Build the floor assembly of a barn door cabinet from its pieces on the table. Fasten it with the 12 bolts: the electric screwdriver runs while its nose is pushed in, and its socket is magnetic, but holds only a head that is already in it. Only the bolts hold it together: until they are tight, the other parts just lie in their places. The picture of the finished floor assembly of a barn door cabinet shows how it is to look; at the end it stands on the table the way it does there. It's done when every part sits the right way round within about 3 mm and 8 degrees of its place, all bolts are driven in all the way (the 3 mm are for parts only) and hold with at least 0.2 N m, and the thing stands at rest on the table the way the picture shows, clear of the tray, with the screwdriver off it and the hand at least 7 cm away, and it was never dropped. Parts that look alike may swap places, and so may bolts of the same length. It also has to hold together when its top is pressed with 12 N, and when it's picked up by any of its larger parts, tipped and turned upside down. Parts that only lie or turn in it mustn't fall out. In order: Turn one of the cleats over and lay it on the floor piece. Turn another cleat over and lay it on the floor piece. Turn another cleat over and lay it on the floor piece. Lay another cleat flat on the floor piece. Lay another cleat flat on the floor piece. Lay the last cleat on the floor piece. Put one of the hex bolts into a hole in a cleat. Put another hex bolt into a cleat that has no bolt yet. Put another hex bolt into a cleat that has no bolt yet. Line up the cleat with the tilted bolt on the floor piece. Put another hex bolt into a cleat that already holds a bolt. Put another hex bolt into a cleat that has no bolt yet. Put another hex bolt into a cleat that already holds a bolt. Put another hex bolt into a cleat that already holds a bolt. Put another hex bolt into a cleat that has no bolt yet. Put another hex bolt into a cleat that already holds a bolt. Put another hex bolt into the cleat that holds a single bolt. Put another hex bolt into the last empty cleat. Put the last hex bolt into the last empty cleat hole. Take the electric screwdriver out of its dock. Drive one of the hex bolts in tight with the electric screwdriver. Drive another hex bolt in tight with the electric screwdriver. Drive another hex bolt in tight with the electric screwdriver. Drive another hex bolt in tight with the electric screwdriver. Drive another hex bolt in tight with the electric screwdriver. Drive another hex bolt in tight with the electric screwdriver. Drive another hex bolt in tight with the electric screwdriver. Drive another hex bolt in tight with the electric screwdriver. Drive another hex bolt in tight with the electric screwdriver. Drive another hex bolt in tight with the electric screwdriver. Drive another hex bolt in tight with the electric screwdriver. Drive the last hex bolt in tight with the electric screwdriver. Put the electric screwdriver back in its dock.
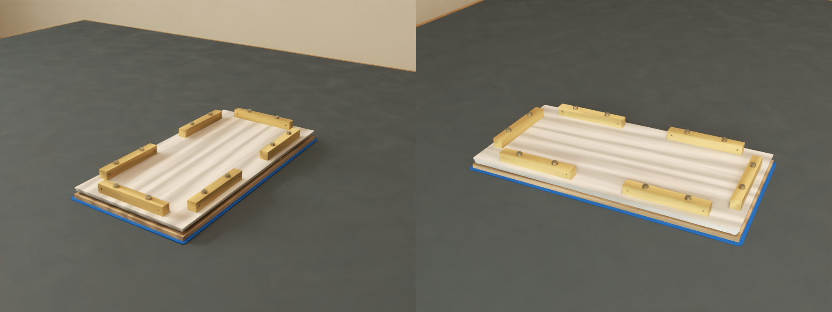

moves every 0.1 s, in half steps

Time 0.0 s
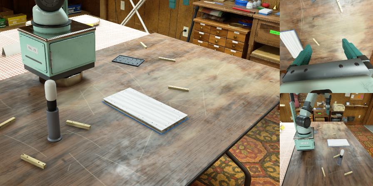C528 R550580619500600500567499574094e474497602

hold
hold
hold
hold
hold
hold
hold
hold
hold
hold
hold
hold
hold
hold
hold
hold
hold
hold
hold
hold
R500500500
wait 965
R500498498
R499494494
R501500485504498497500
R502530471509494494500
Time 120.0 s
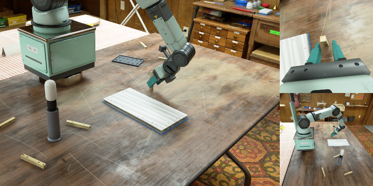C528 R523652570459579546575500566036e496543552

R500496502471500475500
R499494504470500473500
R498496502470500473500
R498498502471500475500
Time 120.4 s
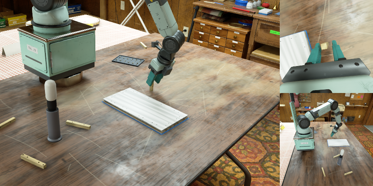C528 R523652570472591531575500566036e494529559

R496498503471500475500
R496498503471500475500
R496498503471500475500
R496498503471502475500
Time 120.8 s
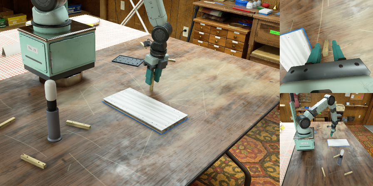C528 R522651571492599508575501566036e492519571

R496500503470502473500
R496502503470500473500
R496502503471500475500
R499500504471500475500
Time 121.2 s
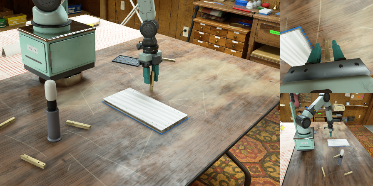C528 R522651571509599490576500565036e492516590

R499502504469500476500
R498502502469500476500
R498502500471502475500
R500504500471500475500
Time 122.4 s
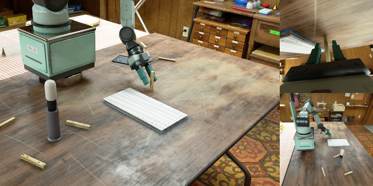C528 R522652572546570446576500565036e483542646

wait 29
R500500500500500500464
hold
hold
hold
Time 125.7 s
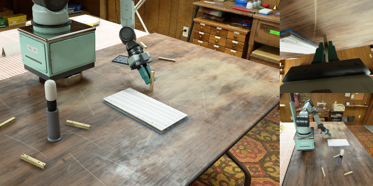C528 R522652572546570446576500565011e483542646

hold
hold
hold
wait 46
R500496500
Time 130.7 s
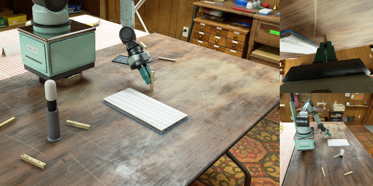C528 R522652572546570446576500565010e483542646

R500480498503502504500
R497468496507502507500
R492470491515500513500
R487480486520498518500
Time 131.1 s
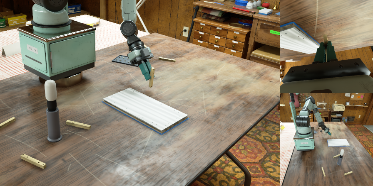C528 R521647571541577451577500564010e484533640

R485486485525498524500
R482490483527500525500
R480490480530500527500
R478492480530500527500
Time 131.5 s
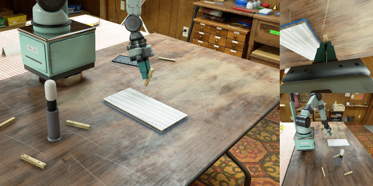C528 R517645568528589465576502565010e488517615

R479492478530498527500
R479494478527498525500
R477496476530498527500
R475498478530498527500
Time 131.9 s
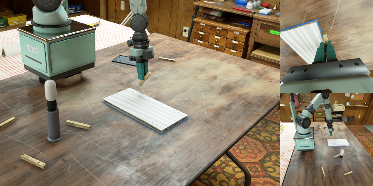C528 R512644563511598484575503566010e487509587

R475498476530498527500
R475498476529498525500
R474498472529500525500
R473498469529500525500
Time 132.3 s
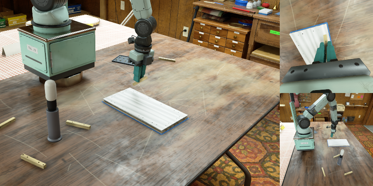C528 R507644557490599507574503568010e483509563

R473500467529498525500
R471500465529498525500
R470502463530498527500
R470504461529498525500
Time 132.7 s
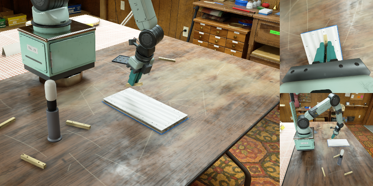C528 R501644550472592527572501569010e480517546

R467508458531498524500e490558429
R464510452529498523500
R459514447529496523500
R459518447527496521500
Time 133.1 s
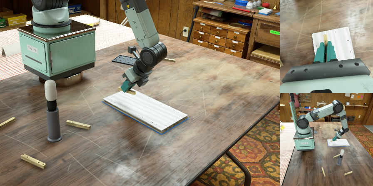C528 R493646539457579545571498571010e478529533

R460528451522496516500
R466536460514498511500
R480536480507498505500
R495532493
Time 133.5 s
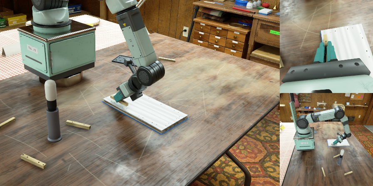C528 R487653533451571551570496572010e478542525

R502518500
hold
R500500500
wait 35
R498502498
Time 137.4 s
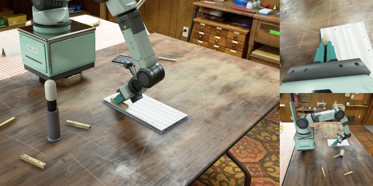C528 R488654533451571551569496572010e478544525

R496502499498500502500
R496502499496498503500
R498502500
R500504500
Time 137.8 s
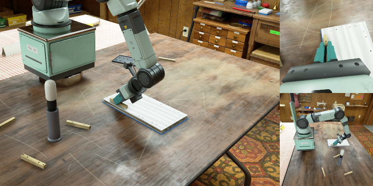C528 R487655532450571549569498572010e479544526

hold
hold
R502502500
hold
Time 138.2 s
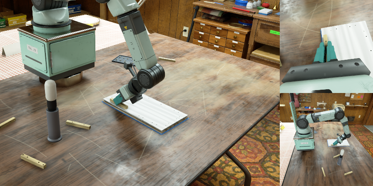C528 R487655532450571549569498573010e479544526

R500504500
hold
R498506500
R498508500
R500500500
hold
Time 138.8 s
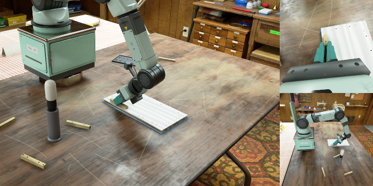C528 R487655532450571549569498573010e479545526

hold
hold
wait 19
R498500500500500500515
R498500500500500500514
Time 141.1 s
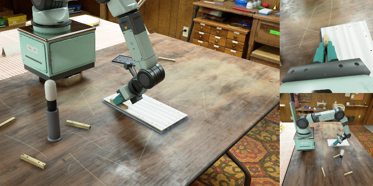C528 R487655532450571549569498573020e479544526

hold
hold
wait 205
R500488500
R500468500
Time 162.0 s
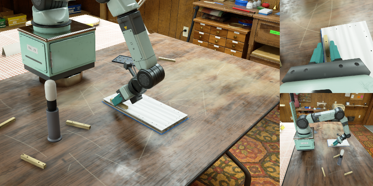C528 R487655532450571549569498573024e479544526

R504446509497500496500
R511432522491496494500
R523436544484494491500
R537448566479490486500
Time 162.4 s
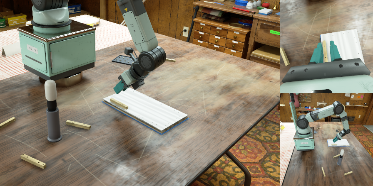C528 R488644536452575545568499574024e478529532

R547464582474490483500
R550478588474488481500
R551488594476488480500
R552492598476488480504
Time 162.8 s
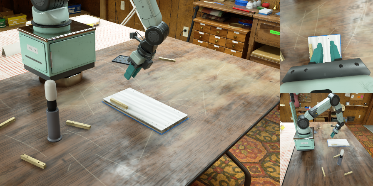C528 R499637555460588525561505579024e481515550

R550496598478490480500
R550500600479490478500
R552500600479490478500
R554496599479490478500
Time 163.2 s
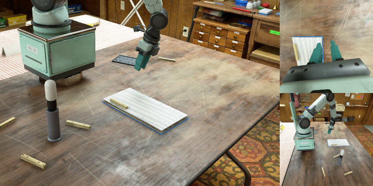C528 R510636576473596508556509582028e485509570

R553496602481490477500
R549498603483490477500
R550496606485490476500
R549494604485490476500
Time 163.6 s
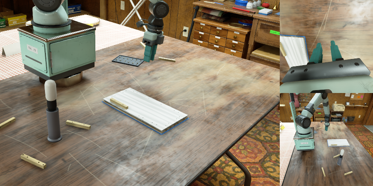C528 R520636598489599494552511585028e485507593

R550492606487490476500
R550496610487488474500
R549498603489490474500
R548496601489490474500
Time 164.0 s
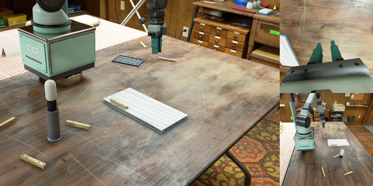C528 R530635620508599485547510588028e482509616

R550496598491490473500
R553498602490488471500
R553506606492488469500
R549514604494488469500
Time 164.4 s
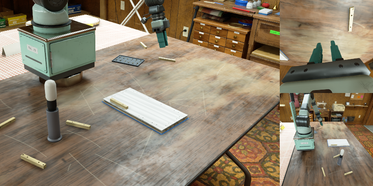C528 R541634641528594480542507590028e475516637

R544534597494488469500
R537556586496488468500
R528572562497490472500
R518578537498492480500
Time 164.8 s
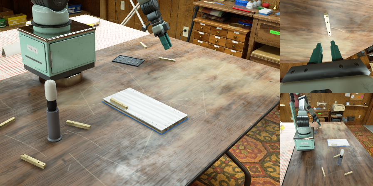C528 R548642658547586480536502593028e467534656

R509568515500496488500
R504552501
R502532498
R499516496
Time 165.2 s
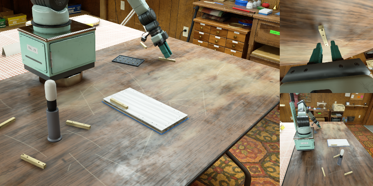C528 R550655661554582481534500594028e466546662

hold
hold
hold
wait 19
R500506500
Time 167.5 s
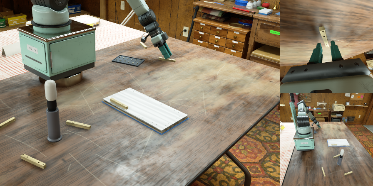C528 R549656661554582481534500594028e466546662

R502514500
R502518500
R502516500
R500510500500500498500
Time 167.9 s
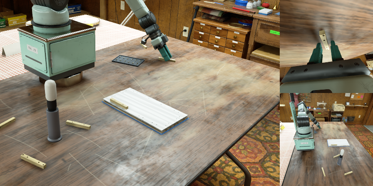C528 R550659661553582481534500594028e466549663

hold
hold
R502500498500500500472
hold
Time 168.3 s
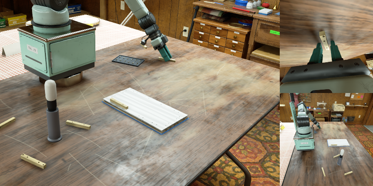C528 R550660661554582481534500594028e466550663

hold
hold
hold
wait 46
R500496500
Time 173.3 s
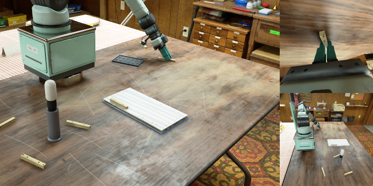C528 R550660661554582481534500594010e466550663

R500476498498500502500
R499456494497498505500
R497446486494496511500e525434460
R493446477490492520500
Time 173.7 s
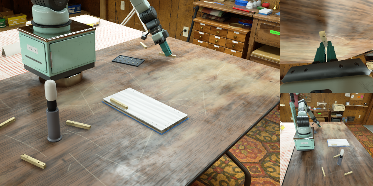C528 R549653659551583480533503595010e467542660

R492448461485490527500
R488456451484486532500
R483470444484486534500
R480480441484486534500
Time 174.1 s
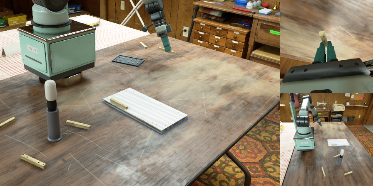C528 R546643649533590473520521596010e477529645

R479490437484486534500
R477496437486486533500
R473502436489486535500
R473502436489486535500
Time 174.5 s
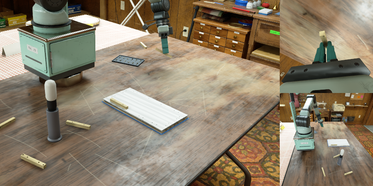C528 R542642635514593467503533594010e484526633

R473504434490486534500
R473504434490486534500
R473506436492486534500
R475504438493486536500
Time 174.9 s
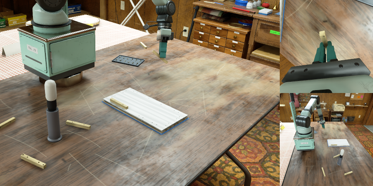C528 R536643622495592461484538591010e490527623

R477502435493486536500
R479502435495486536500
R477502433495486536500
R477504433495486536500
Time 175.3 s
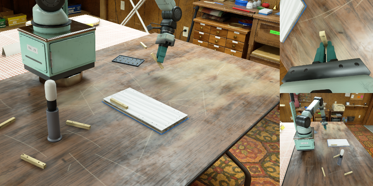C528 R531644608476587456465535587010e496530614

R477504433497486535500
R477502433499488535500
R477504435499488535500
R477506433499488537500
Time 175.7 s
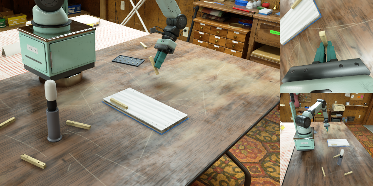C528 R527644594459578452449525583010e500536607

R475508434499488537500
R475510434501490536500
R475510436501490536500
R474514440501492535500
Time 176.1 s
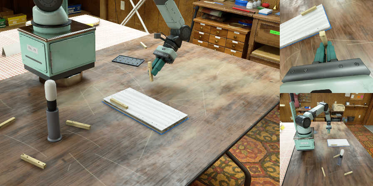C528 R522646582446567449440511579010e504544599

R480518449501492528500
R485522456502494522500
R490524471
R493524485499500504500
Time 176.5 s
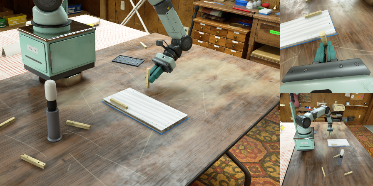C528 R519650573438558448436500577010e506552595

R497516496
R500506500500500500500
hold
hold
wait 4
